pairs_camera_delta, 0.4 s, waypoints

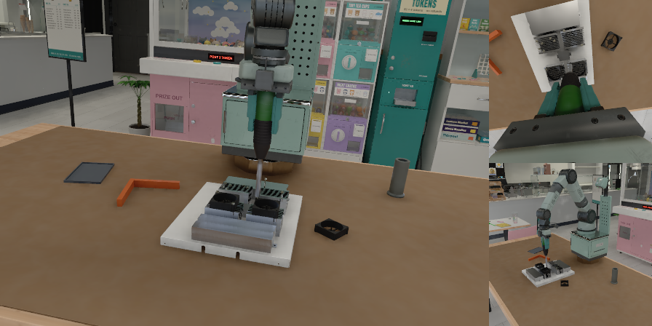R 39 -76 804, -7 94 33, 98 13 -18, 37. Camera 428, 7 -94 -33

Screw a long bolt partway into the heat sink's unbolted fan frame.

position x=-6 y=-26 z=+2 rotation rx=-0.2 ry=+0.0 rz=+0.1 grip=-37
